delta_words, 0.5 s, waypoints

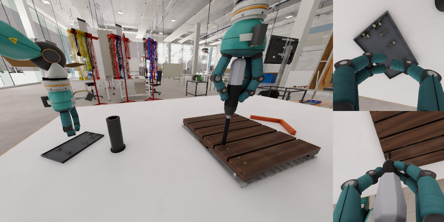R 163 57 274, 0 100 1, 100 0 8, 19, tips 0 -18 144, 12 18 146, -12 18 146. L -317 200 331, 0 100 0, 58 0 -82, 7, tips 0 12 129, 12 -11 131, -12 -11 131. Base. Head -4 20. Camera 248, 0 34 94, 100 0 0

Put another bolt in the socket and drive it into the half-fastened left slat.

R down 6 near 1 tipaway 0 close 15t500524488i500479492m500478491 L right 0 close 1t500500500i500500500m500500500 B500500500 E501500
